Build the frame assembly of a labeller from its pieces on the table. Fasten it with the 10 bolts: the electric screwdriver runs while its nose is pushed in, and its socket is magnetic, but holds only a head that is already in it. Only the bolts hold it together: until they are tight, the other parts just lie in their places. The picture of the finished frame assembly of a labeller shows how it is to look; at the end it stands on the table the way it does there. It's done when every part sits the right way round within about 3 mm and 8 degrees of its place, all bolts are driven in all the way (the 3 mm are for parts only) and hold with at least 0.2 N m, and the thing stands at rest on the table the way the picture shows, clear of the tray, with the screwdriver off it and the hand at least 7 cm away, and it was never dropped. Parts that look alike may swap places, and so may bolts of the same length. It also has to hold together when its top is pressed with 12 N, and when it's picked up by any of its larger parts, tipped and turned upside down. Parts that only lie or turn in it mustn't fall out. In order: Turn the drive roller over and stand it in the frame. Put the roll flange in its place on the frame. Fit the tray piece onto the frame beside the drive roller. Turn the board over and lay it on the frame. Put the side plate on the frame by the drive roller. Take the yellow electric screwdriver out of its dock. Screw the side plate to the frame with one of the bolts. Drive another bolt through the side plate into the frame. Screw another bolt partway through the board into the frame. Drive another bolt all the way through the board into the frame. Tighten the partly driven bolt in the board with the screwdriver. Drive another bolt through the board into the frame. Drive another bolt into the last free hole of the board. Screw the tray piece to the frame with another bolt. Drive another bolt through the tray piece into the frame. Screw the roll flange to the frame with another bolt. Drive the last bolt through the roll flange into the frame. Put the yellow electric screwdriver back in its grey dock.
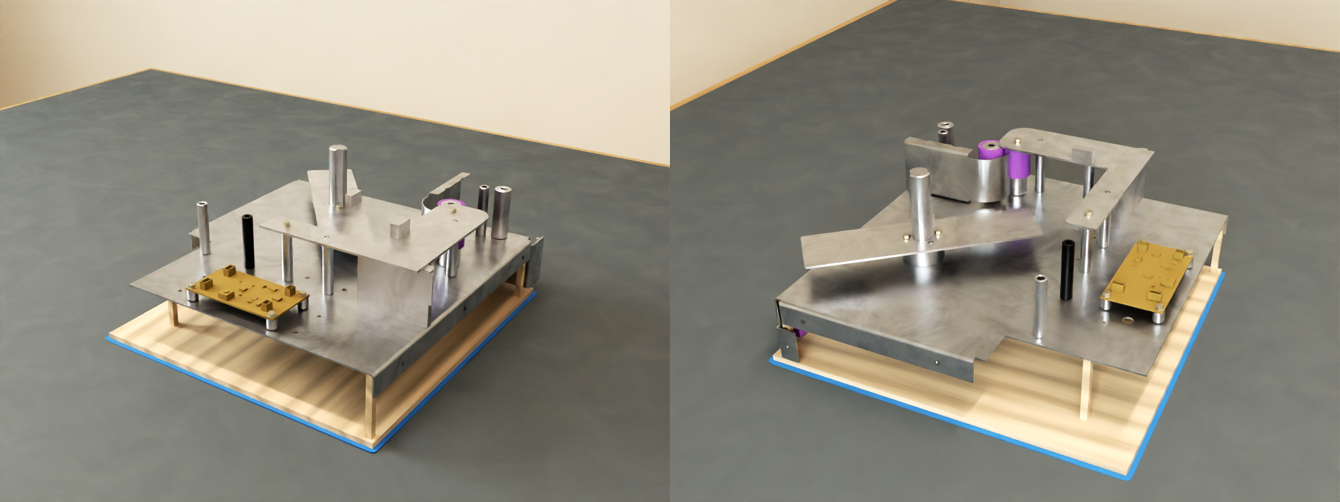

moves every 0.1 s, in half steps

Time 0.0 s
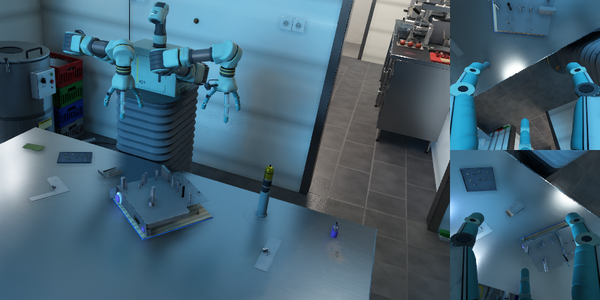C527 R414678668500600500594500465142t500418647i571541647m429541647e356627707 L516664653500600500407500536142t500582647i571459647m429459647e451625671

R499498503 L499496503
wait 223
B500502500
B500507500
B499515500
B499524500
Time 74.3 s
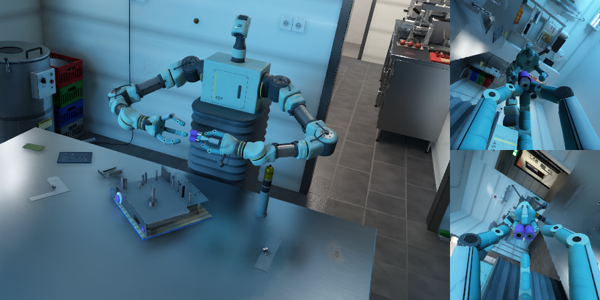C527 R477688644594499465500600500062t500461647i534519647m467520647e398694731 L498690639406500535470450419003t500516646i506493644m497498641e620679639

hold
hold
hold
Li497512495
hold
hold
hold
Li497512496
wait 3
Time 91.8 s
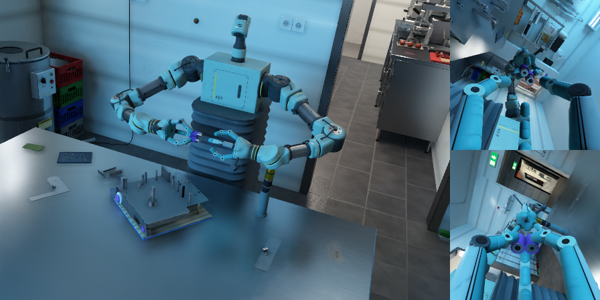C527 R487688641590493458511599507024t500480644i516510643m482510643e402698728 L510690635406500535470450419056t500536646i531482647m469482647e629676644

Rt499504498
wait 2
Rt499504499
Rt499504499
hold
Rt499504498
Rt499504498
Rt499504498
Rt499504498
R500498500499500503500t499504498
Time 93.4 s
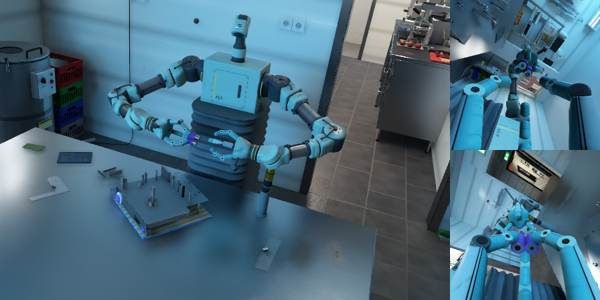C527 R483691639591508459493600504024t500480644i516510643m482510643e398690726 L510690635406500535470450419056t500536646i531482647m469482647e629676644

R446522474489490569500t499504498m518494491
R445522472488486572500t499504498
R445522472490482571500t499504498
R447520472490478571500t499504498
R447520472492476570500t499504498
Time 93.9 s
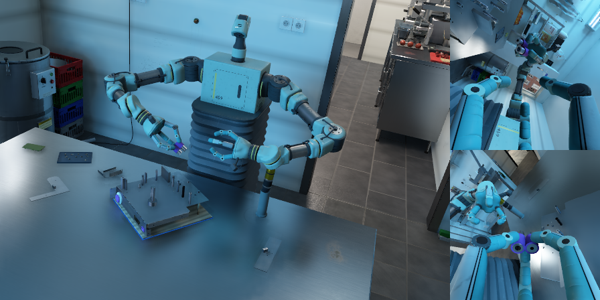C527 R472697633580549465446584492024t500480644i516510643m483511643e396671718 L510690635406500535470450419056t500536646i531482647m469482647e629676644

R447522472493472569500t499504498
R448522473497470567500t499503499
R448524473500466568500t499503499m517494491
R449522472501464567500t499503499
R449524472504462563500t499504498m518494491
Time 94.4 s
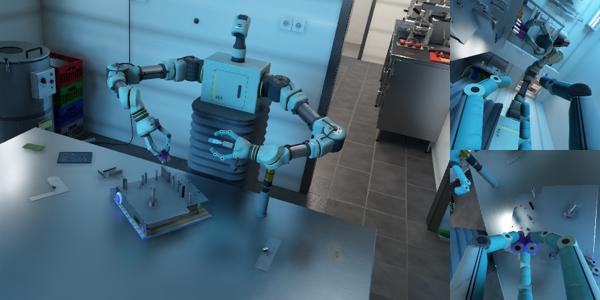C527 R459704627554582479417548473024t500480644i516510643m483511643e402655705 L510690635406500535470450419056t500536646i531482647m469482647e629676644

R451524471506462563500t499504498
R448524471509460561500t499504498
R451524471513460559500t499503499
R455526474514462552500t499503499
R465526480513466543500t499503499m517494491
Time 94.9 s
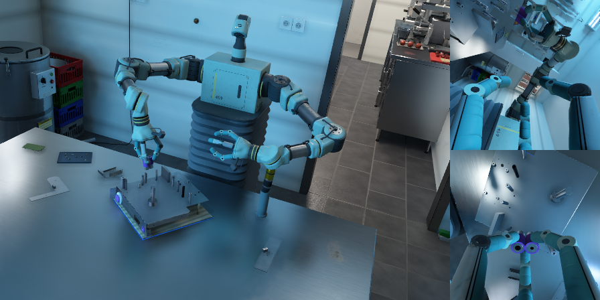C527 R448710621518598496414514450024t500480644i516510643m483511643e415644690 L511690635406500535470450419056t500536646i531482647m469482647e629676644

R475522486509476529500t499504499
R486518494505486518500t499504499m518494491
Rt499503498
R498504501t499503498
Rt499503498
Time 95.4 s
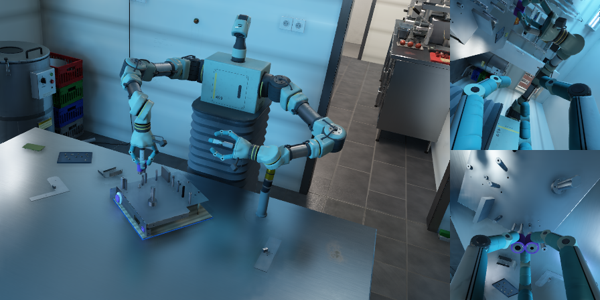C527 R444714619505600502419505441024t500480644i516510643m483511643e421643685 L511690635406500535470450419056t500536646i531482647m469482647e629676644

Rt499503499
Rt499503499
Rt499503499
Rt499503499
Rt499503499
Rt499503499
Rt499503499
Rt499503499
Rt499503499
Rt499503499
Rt499503499
Rt499503498
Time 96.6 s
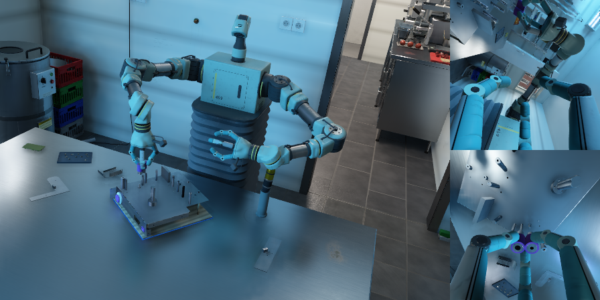C527 R444714619505600502419505441024t500480644i516510643m483511643e421643685 L511690635406500535470450419056t500536646i531482647m469482647e629676644

Rt499503498
Rt499503499
Rt499503499
Rt499503499
Rt499503499
Rt499503499
Rt499503499
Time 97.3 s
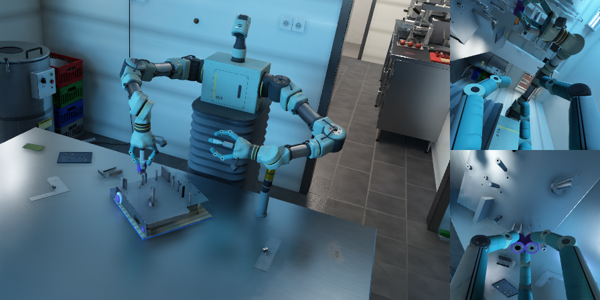C527 R444714619505600502419505441024t500480644i516510643m483511643e421643685 L511690635406500535470450419056t500536646i531482647m469482647e629676644

Rt499503499
Rt499503499
Rt499503499
Rt499503499
Rt499503499
Rt499503499
Rt499503499
Rt499503499
Rt499503498
Rt499503498
Rt499503499
Rt499503499
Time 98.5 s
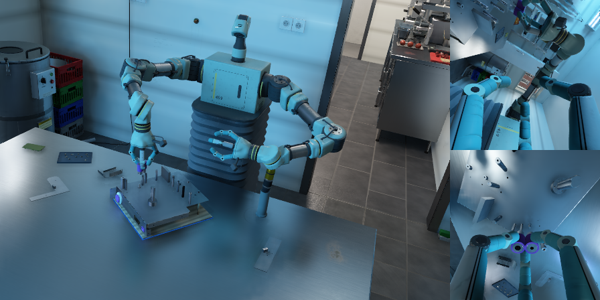C527 R444714619505600502419505441024t500480644i516510643m483511643e421643685 L511690635406500535470450419056t500536646i531482647m469482647e629676644

Rt499503499
Rt499503499
Rt499503499
Rt499503499
Rt499503499
Rt499503499
Rt499503499
Rt499503499
Rt499503498
Rt499503498
Rt499503499m518495491
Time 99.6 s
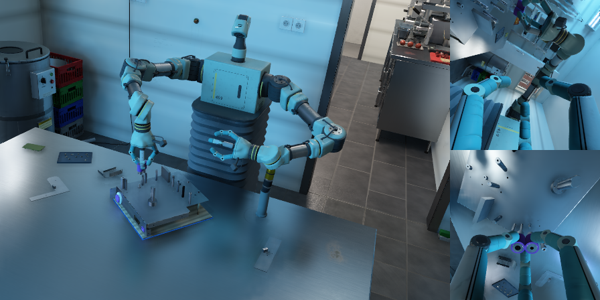C527 R444714619505600502419505441024t500480644i516510643m483511643e421643685 L511690635406500535470450419056t500536646i531482647m469482647e629676644

Rt499503499
Rt499503499
Rt499503499
R497500504t499503499
R496506505500502500500t499503499
R497512506t499503499
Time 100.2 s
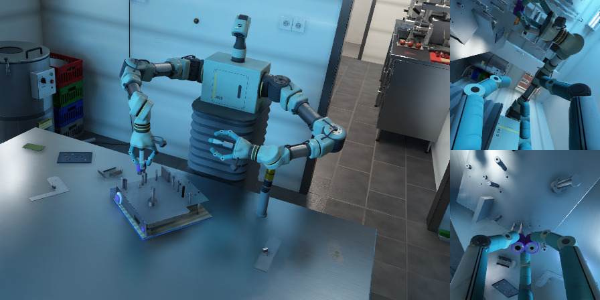C527 R444715619505600502419505442024t500480644i516510643m483511643e421643685 L511690635406500535470450419056t500536646i531482647m469482647e629676644

R498516505499502498500t499503499
R500514504t499503499
Rt499503499
Rt499503499
Rt499503498
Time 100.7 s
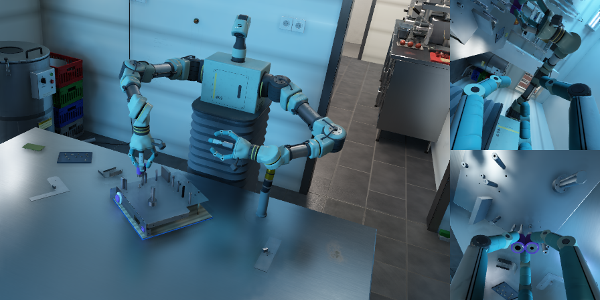C527 R444717620506600501418505442024t500480644i516510643m483511643e420645686 L511690635406500535470450419056t500536646i531482647m469482647e629676644

Rt499503498
Rt499503499
Rt499503499
Rt499503499
R499496503t499503499
Rt499503499
Rt499503499
R499496503t499503499
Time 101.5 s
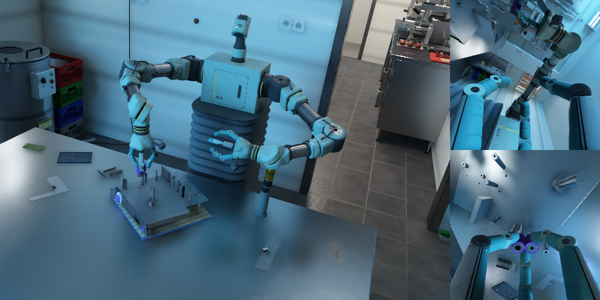C527 R444717620506600501419505442024t500480644i516510643m483511643e420645686 L511690635406500535470450419056t500536646i531482647m469482647e629676644

Rt499503499
Rt499503499
Rt499503499
Rt499503498
Rt499503498
Rt499503499
Rt499503499
Rt499503499
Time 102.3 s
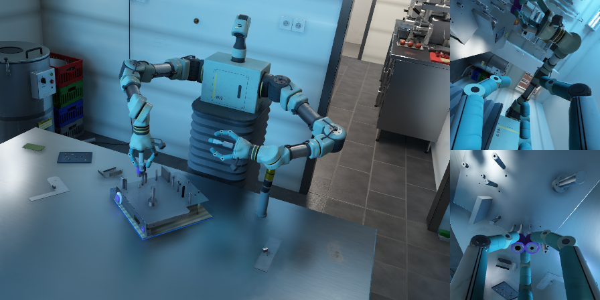C527 R444717620506600501418505442024t500480644i516510643m483511643e420645686 L511690635406500535470450419056t500536646i531482647m469482647e629676644

Rt499503499
R499500503t499503499
Rt499503499
R500502504t499503499
R500502504t499503499
Rt499503499
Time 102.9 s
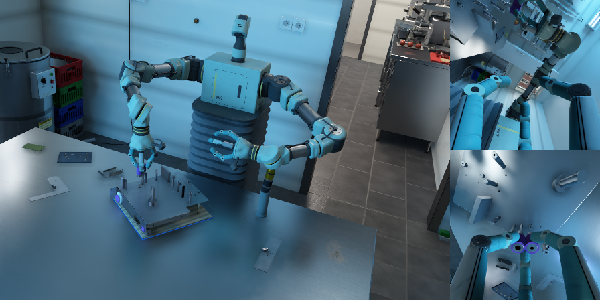C527 R443718620506600501418505442024t500480644i516510643m483511643e420645686 L511690635406500535470450419056t500536646i531482647m469482647e629676644

R499502503t499503499
Rt499503499
R499506503t499503499
R501508502t499503499
R501510502t499503499
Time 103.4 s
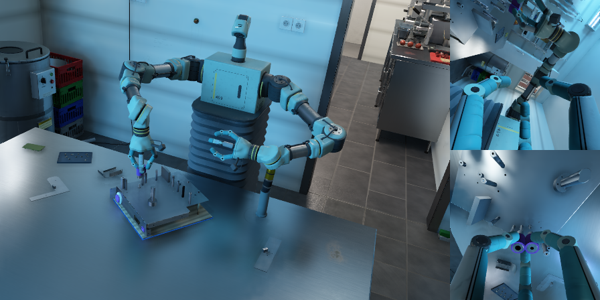C527 R444719620506600501419505442024t500480644i516510643m483511643e420646686 L511690635406500535470450419056t500536646i531482647m469482647e629676644

R499510503t499503499
R500512504t499503499
R500512504t499503499
R499512503t499503498
R499510503t499503498
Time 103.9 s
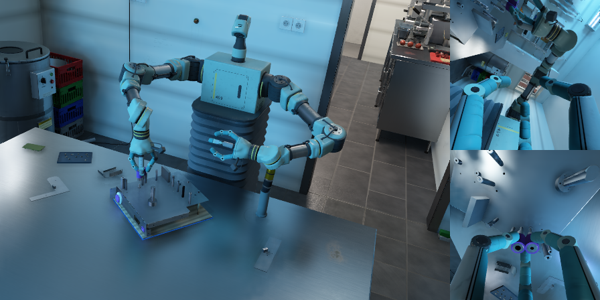C527 R444722620506600501418505442023t500481644i516510643m483511643e420648685 L511690635406500535470450419056t500536646i531482647m469482647e629676644

R499510503t499503498
R499510503t499502499
R499512503t499502499m517495492
R499514503t499503499
R499514503t499503499
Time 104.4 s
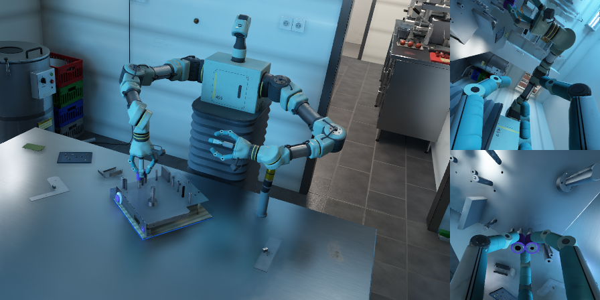C527 R444724620506600501419505442024t500480644i516510643m483511643e420649685 L511690635406500535470450419056t500536646i531482647m469482647e629676644

R499514503t499503499
R499510503t499503499
R499506503t499503499
R499504503t499503499
Rt499503499
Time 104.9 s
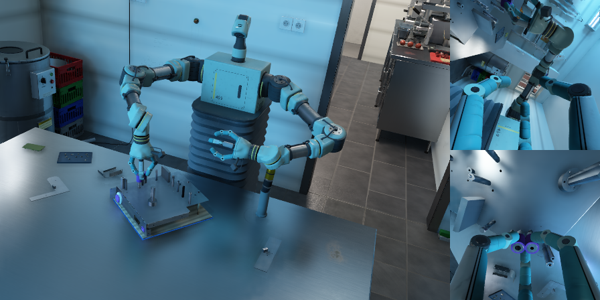C527 R444727620506600501418505442024t500480644i516510643m483511643e420651685 L511690635406500535470450419056t500536646i531482647m469482647e629676644

R499502503t499503499
Rt499503499
R499504503t499503499
R499508503t499503499
R499510503t499503499
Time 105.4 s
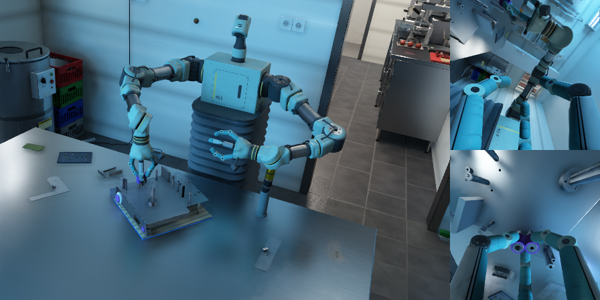C527 R444728620506600501418505442024t500480644i516510643m483511643e420651685 L511690635406500535470450419056t500536646i531482647m469482647e629676644

R499508503t499503499
R499504503t499503499
R499504503t499503499
R499504503t499503499
R499504503t499503499
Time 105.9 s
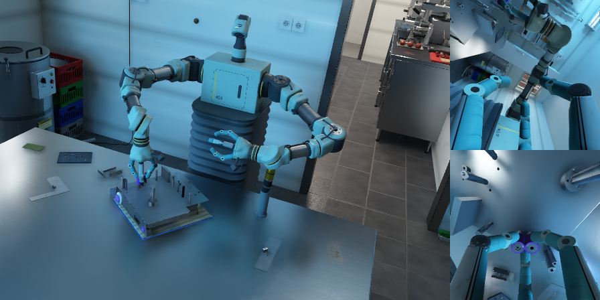C527 R444729620506600501418505442024t500480644i516510643m483511643e420652685 L511690635406500535470450419056t500536646i531482647m469482647e629676644

R499504503t499503499
R499504503t499503499
R497504504t499503499
R497506504t499503499
Rt499503499
Rt499503499
Rt499503499
Rt499503499
Rt499503499m516496493
Rt499503499
Rt499503499
Rt499503499
Rt499503499
Rt499503499
Rt499503499
Rt499503499
Rt499503499
Rt499503499m517496493
Rt499503499
Rt499503499
Rt499503499m516496493
Rt499503499
Rt499503499
Rt499503499m517496493
Rt499503499
Rt499503499
Rt499503499
Rt499503499
Rt499503499m516497493
Rt499503499
Rt499503499
Rt499503499
Rt499503499
Rt499503499
Rt499503499
Rt499503499
Rt499503499
Rt499503499
Rt499503499
Rt499503499
Rt499503499
Rt499503499
Rt499503499
Rt499503499
Rt499503499
Rt499503499
Rt499503499
Rt499503498
Rt499503498
Rt499503499
Rt499503499
Rt499503499i489497495m513496495
Rt500501499i495500498m506499498
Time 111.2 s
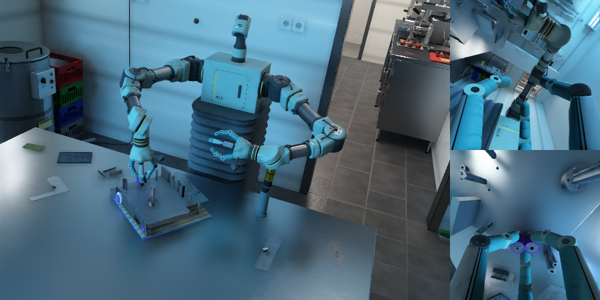C527 R444730619506600501418505442024t500480644i516509643m483510643e420653685 L511690635406500535470450419056t500536646i531482647m469482647e629676644

Rt500499500i500501500m499500500
Rt500498500i501502500m498501500
Rt500497500i502502500m498502500
Rt500496500i503503500m497503500
Rt500492502i507505502m494504502
Rt500492502i510506503m493504503
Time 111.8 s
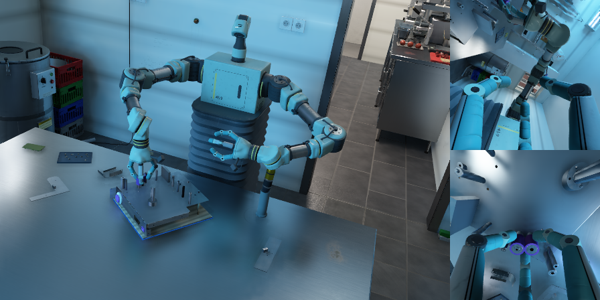C527 R443731620506600501418505442032t500476644i520512643m479512643e420653685 L511690634406500535470450419056t500536646i531482647m469482647e629676644

R502496504t500494502i507504503m494503503
Rt500497501
Rt500498501i502500501m498501501
Ri501500500m498501500
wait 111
L502496504499500498500
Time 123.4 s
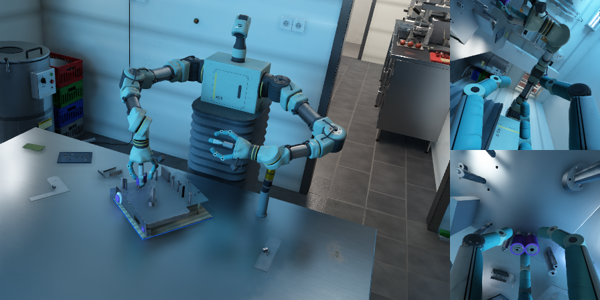C527 R444731620506600501418505442050t500467647i528516646m471517646e420653685 L511690634406500535470450419056t500536646i531482647m469482647e629676644

R499496503 L513492502498500492500
R499492503 L530486502497500481500
R499486503 L559474501495500464500
R500480504 L586464500491500448500
R500474504 L607458498489498436500
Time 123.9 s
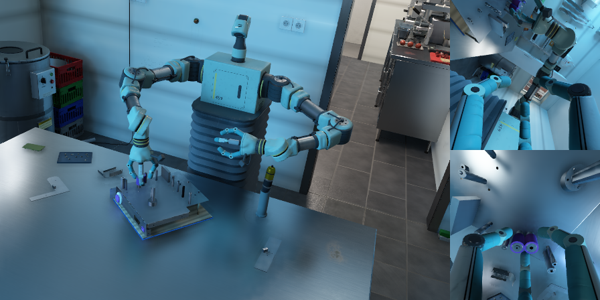C527 R443729619506600501419505442050t500467647i528516646m471517646e420652685 L519687634408517535462454420056t500536646i531482647m469482647e635665646

R500466504 L616456498488496430500
R499456503 L620454496489494427500
R499452503 L620454496489492427500
R499458503 L619454494488490425500
R497468504 L617456495486490426500e512430527
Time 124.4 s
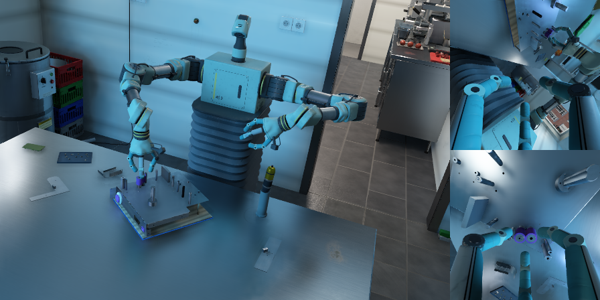C527 R444721620506600501418505442050t500467647i528516646m471517646e420647686 L545680633427562527446471421056t500536646i531482647m469482647e646645657

L615454496483488425500
R499490503 L614454497483488425500
R499496503 L613454500482486426500
L613454500483486428500
L609456501482486431500
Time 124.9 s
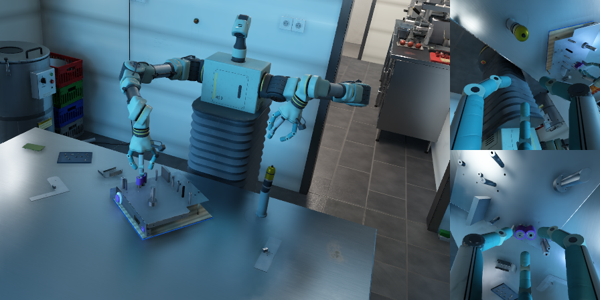C527 R443719620506600501418505442050t500467647i528516646m471517646e420646686 L568673631461591514444489418056t500536646i531482647m469482647e648633662

L602460501482488435500
L580468501485490449500
L555476501489494463500
L529486503
hold
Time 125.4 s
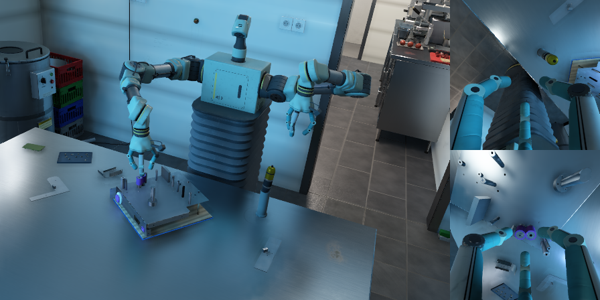C527 R443719620506600501418505442050t500467647i528516646m471517646e420646686 L587667630497600501449499414056t500536646i531482647m469482647e647625665

hold
hold
hold
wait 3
B500503503
B501514514
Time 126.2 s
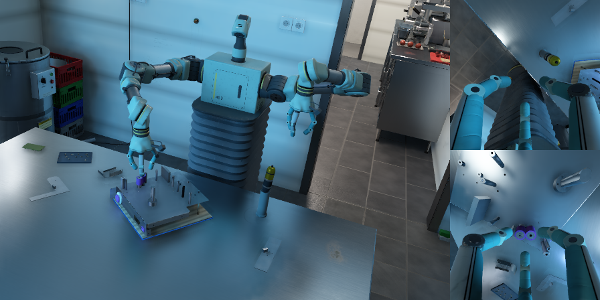C527 R444719619506600501419505442050t500467647i528516646m471517646e420646685 L588666631500600501449501414056t500536646i531482647m469482647e647624665

B502528528
B503541540
B503547546
B502545544
B502536535
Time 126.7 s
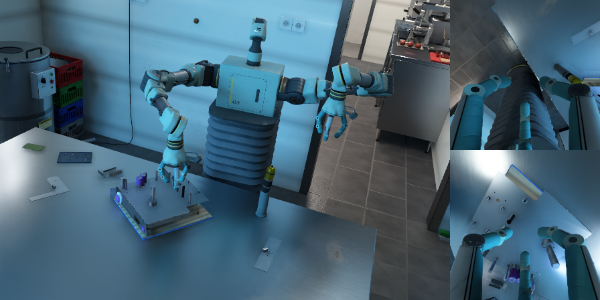C527 R482719600505600502427505432050t500467647i528516646m471517646e448646663 L623667631499600501461501408056t500536646i531482647m469482647e676625674

B501521521
L476488510498500496500 B501511512
B504514515
B508527528
B510540540
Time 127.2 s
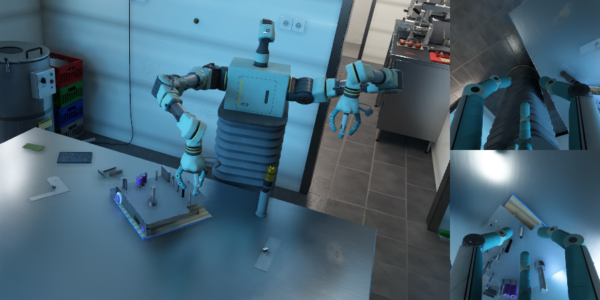C527 R497720593507600502433506426050t500467647i528516646m471517646e464646652 L636665635502600500468501405056t500536646i531482647m469482647e690624679

B511547546
B511545544
B508535534
B504519519
B503510511
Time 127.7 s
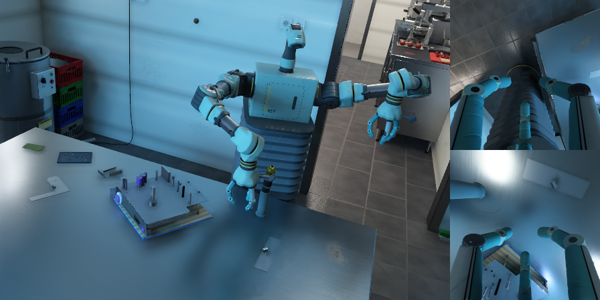C527 R542719578504600503443505418050t500467647i528516646m471517646e494646633 L674668638498600501481500402055t500536646i531482647m469482647e715624690

B507515517
B513529532
B518541544
B520545548
B518541543
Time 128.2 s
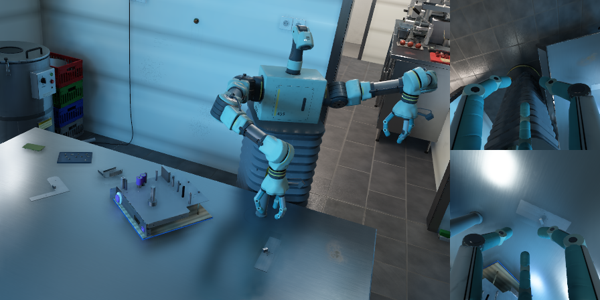C527 R566720570505600504451506413050t500467647i528516646m471517646e523646617 L691666642500600501491501400055t500536646i531482647m469482647e734625700

B513530531
B505514515
hold
hold
hold
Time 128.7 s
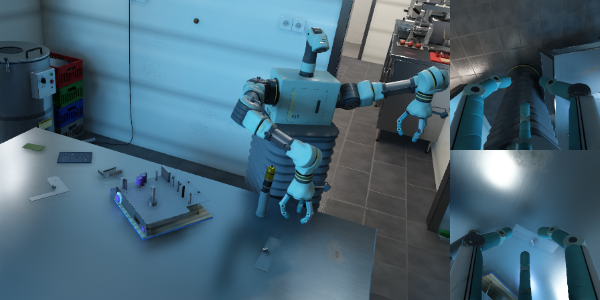C527 R587719566505600504458505409050t500467647i528516646m471517646e534646611 L706665647500600500498500400055t500536646i531482647m469482647e743624705

hold
hold
hold
hold
hold
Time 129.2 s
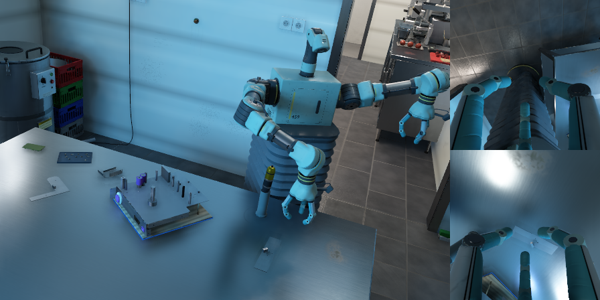C527 R590719565504600504458505409050t500467647i528516646m471517646e536646611 L710667646499600501499501400055t500536646i531482647m469482647e743624706

hold
hold
hold
hold
hold
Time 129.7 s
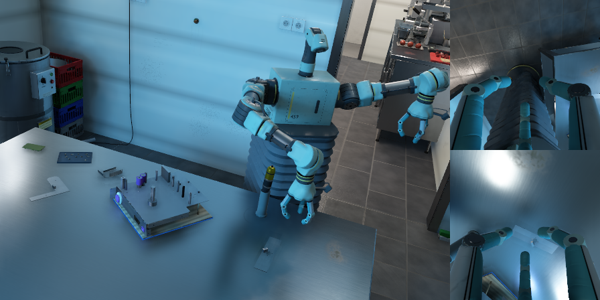C527 R589719565504600504458505409050t500467647i528516646m471517646e536646611 L709667646500600501499501400055t500536646i531482647m469482647e743624706

hold
hold
hold
hold
hold
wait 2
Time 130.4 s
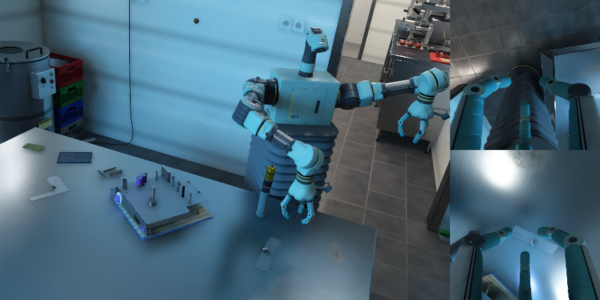C527 R589719565504600504458505409050t500467647i528516646m471517646e536646611 L709667646500600501499500400055t500536646i531482647m469482647e743624706

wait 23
Rt500495502i504503502m496502502
Rt500480504i517510504m483510504
Rt500464503i531518503m469518503
Rt500460499i535520499m464521499
Rt500471496i527516496m473516496
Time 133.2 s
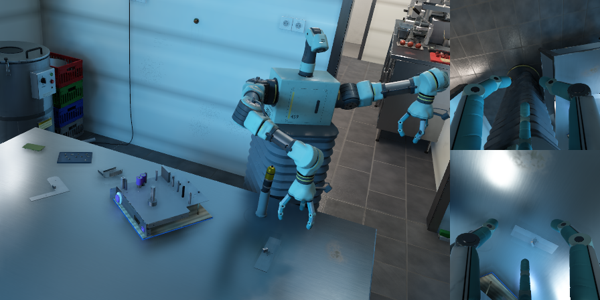C527 R589719565504600504458505409115t500434651i556532651m444533651e536646611 L709667646500600501499501400055t500536646i531482647m469482647e743624706

Rt500485496
Rt500494498
Rm498501499
hold
hold
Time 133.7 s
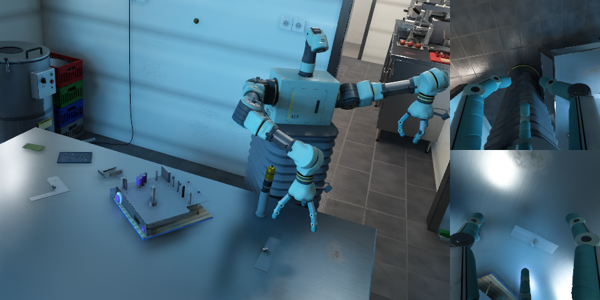C527 R589719565504600504458505409142t500418647i570541647m429541647e536646611 L709667646500600501499501400055t500536646i531482647m469482647e743624706

Ri501500500
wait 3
R496498502t500504500i497498500m503498500
R491506500500508500500t500512500i490494500m510494500
R483516498500520500500t500512500i490494500m510494500
R469534492499538503500t500510500i491495500m509494500
R457550487500556504500t500506500i491495500m509494500
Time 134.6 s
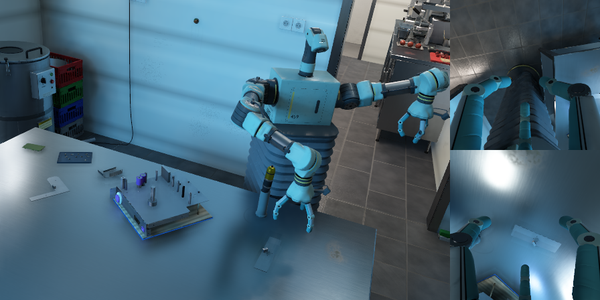C527 R587722565504600504449505414123t500431647i560535647m440535647e535648611 L709667647500600500499500400055t500536646i531482647m469482647e743624706

R446564483500568504500t500505500i491495500m510494500
R444570484500576504500t500505500i491495500m510495500
R442572483498576505500t500506500i491495500m510495500
R442570483498578505500t500507500i491495500m510495500
R442570483497576504500t500508500i491495500m510494500
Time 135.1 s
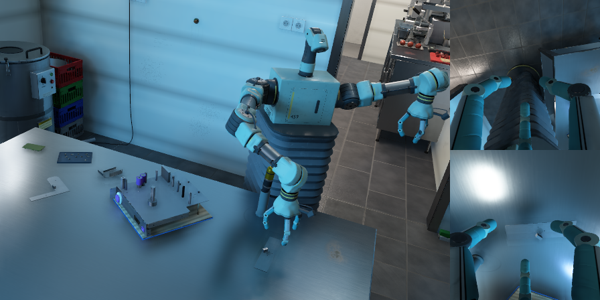C527 R576737560502600502413503451096t500440647i547527647m455526647e531657611 L709667646500600501499501400055t500536646i531482647m469482647e743624706

R444568484497574504500t500508500i491494499m510494496
R453558488497560504500t500508500i490494495m510494492
R465542494497546504500t500508500i490494491m511494488
R480522497498526501500t500508500i489494487m510494490
R490508498t500511493i490494490m509495493
